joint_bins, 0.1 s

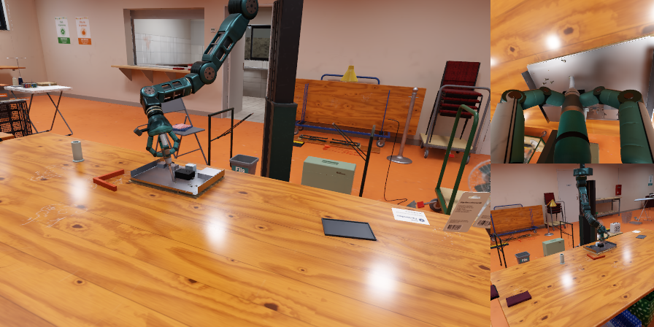R joints -34 31 47 53 -76 100, 383 347 114, -24 12 -96, 25 -95 -18, 24, tips 0 -21 135, 18 10 134, -17 10 134. Torso joints 815. Base. Camera 231 1474 494, -12 -93 -34, -99 11 5

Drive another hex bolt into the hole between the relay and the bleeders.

127 128 128 128 128 128 15 128 128 128 128 128 128 128 128 128 128 128 128 128
